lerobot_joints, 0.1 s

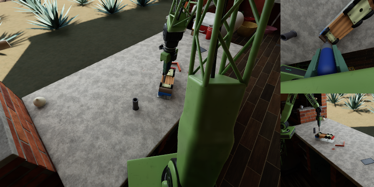R joints 7 22 124 -2 36 -43, 647 -78 233, -3 -2 -100, 61 -79 -1, 32. Torso joints 580. Base. Head -8 48. Camera 18 184 740, 66 -9 -74, -14 -99 0
{"j1.pos": 7.2, "j2.pos": 21.6, "j3.pos": 123.6, "j4.pos": -1.9, "j5.pos": 36.1, "j6.pos": -43.1, "grip.pos": 31, "t1.pos": 580.0, "forward.pos": 0.0, "left.pos": 0.0, "turn_left.pos": 0.0, "pan.pos": -7.9, "tilt.pos": 48.0}

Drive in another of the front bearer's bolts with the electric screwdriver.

{"j1.pos": 7.1, "j2.pos": 21.9, "j3.pos": 124.0, "j4.pos": -1.9, "j5.pos": 35.3, "j6.pos": -43.0, "grip.pos": 0, "t1.pos": 580.0, "forward.pos": 0.0, "left.pos": 0.0, "turn_left.pos": 0.0, "pan.pos": -7.8, "tilt.pos": 48.0}
